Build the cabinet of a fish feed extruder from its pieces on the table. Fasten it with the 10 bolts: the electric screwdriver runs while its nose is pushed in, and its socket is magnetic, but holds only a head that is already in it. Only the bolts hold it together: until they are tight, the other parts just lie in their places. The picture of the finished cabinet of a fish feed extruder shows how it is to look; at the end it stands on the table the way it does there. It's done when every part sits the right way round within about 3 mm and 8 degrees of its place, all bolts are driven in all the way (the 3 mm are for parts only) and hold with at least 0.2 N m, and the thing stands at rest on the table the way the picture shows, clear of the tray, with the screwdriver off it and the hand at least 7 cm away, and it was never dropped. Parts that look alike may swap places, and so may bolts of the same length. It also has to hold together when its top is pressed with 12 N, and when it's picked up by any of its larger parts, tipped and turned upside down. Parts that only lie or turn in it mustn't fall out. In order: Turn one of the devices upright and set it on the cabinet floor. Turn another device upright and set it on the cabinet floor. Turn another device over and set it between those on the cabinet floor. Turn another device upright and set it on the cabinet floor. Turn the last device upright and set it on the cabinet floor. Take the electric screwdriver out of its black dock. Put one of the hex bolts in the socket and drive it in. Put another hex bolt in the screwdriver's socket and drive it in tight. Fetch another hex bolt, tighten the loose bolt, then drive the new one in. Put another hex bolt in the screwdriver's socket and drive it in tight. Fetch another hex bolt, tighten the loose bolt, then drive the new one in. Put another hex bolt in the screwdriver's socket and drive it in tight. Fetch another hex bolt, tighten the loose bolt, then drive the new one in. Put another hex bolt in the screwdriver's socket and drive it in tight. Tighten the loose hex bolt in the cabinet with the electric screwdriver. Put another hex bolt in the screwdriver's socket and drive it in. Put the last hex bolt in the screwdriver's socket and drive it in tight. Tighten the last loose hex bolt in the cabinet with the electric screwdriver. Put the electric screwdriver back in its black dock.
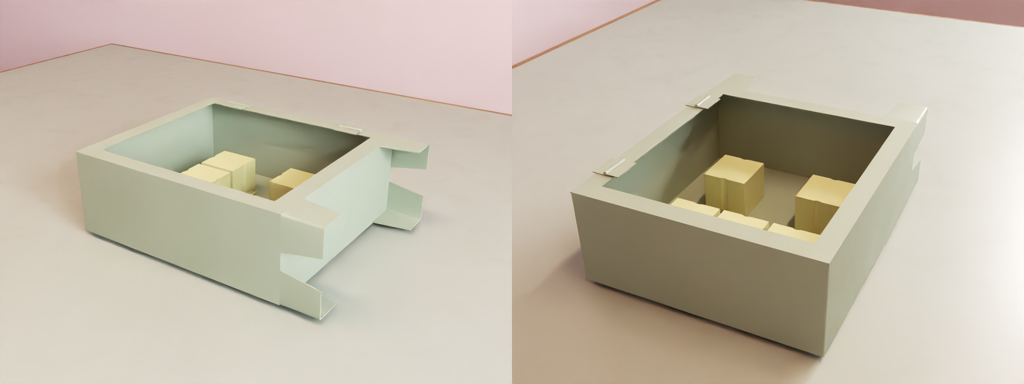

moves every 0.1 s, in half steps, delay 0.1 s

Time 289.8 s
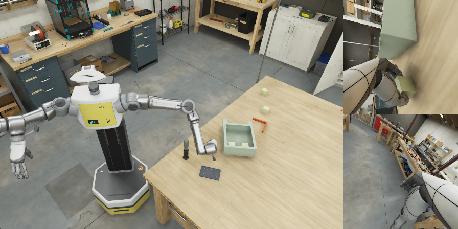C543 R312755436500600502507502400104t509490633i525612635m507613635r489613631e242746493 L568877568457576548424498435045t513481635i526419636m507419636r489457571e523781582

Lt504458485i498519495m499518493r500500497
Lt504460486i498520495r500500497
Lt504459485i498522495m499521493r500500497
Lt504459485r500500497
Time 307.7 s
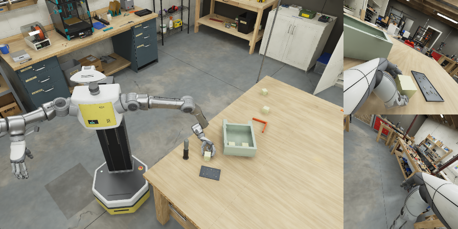C543 R313755436500600502507502400104t509490633i525612635m507613635r489613631e242746493 L565877550484548414402500519048t514480633i526417635m507417636r489453560e523779586

Lt499506501i500494500m500495500r500503507
Lt500502500i500499500m500499500r500502507
Lt500502500i500499500m500499500r500501505
L500494502r500500503
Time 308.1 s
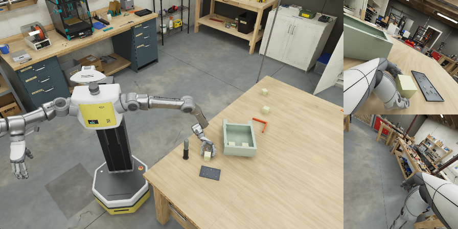C543 R312755436500600502507502400104t509490633i525612635m507613635r489613631e242746493 L565877550483548414402500519060t512487634i526410635m507411636r489457569e523779586

L500488506t500503500i500498500m500498500r500500502
L500478512
L501464518t500501500
L503448524
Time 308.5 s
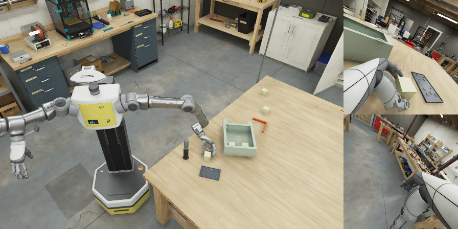C543 R313755436500600502507502400104t509490633i525612635m507613635r489613631e242746493 L565874552484548414402500519065t512490634i526409635m507409636r489457571e523777586

L509434530
L515426535498502498500
L526424541496504496500
L536426548494504496500
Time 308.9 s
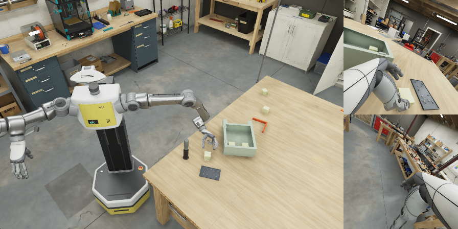C543 R312755436500600502507502400104t509490633i525612635m507613635r489613631e242746493 L567863557484548414402501519065t512490634i526409635m507409636r489457571e524766588

L546430554492504496500
L555434562492502496500
L559436565
L563436563500500500500
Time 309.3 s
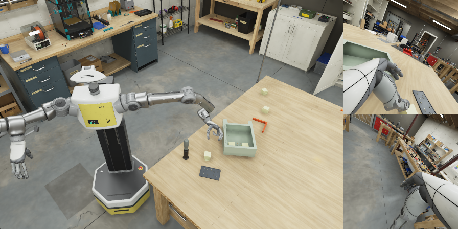C543 R313755436500600502507502400104t509490633i525612635m507613635r489613631e242746493 L578847569483545412402505521065t512490634i526409635m507409636r489457571e524762591

L560438553502498502500
L554444542504496504500
L543456530506494504500
L529468519506496502500
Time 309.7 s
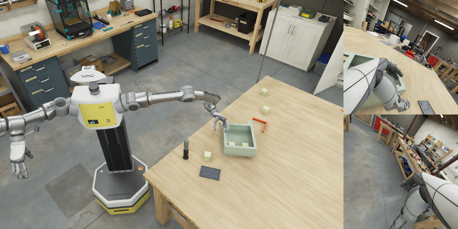C543 R312755436500600502507502400104t509490633i525612635m507613635r489613631e242746493 L590835579482546413402502521065t512490634i526408635m507409636r489457571e523761594

L516480511
L504492504502498500500
L500498502
L498498502
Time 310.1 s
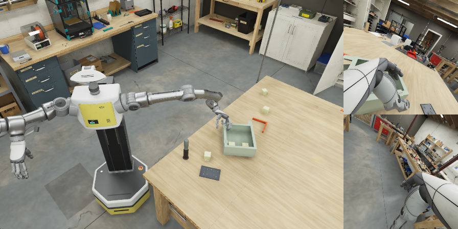C543 R312755436500600502507502400104t509490633i525612635m507613635r489613631e242746493 L593832581483548414402500519065t512490634i526409635m507409636r489457571e523760595

hold
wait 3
B498503500
B495507500
B491512500
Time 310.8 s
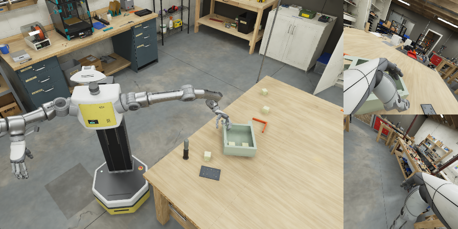C543 R313755436500600502507502400104t509490633i525612635m507613635r489613631e242746493 L594832581483548414402500519065t512490634i526409635m507409636r489457571e523760595

B488517500
B484523500
B481527500
B478531500
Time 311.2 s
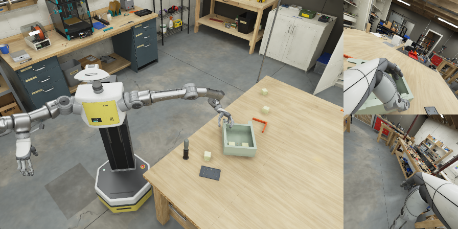C543 R319755441500600502507502400104t509490633i525612635m507613635r489613631e248746499 L600832587483548414402500519065t512490634i526409635m507409636r489457571e529760600

B476535500
B473539500
B470543500
B467547500
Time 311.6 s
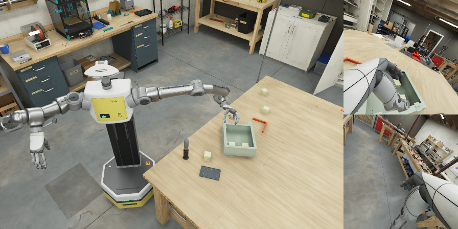C543 R330755451500600502507502400104t509490633i525612635m507613635r489613631e261746510 L611832596483548414402500519065t512490634i526409635m507409636r489457571e543760611

B465550499
B463553499
B461556500
B459558500
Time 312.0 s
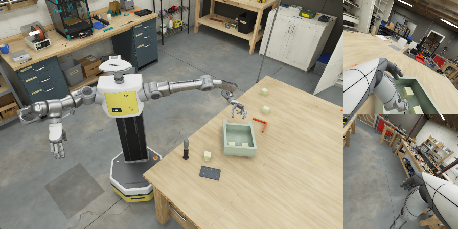C543 R350755469500600502507502400104t509490633i525612635m507613635r489613631e280746526 L632832614483548414402500519065t512490634i526409635m507409636r489457571e561760627

B458559500
B457561500
B457563500
B456564500
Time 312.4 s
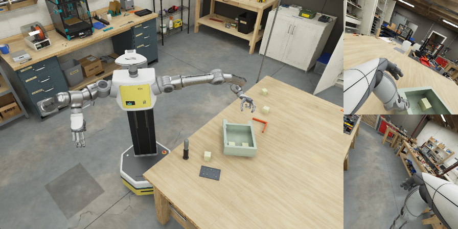C543 R373755488500600502507502400104t509490633i525612635m507613635r489613631e303746546 L654832633483548414402500519065t512490634i526409635m507409636r489457571e584760647

B455564500
B455564500
B456564500
B456563500
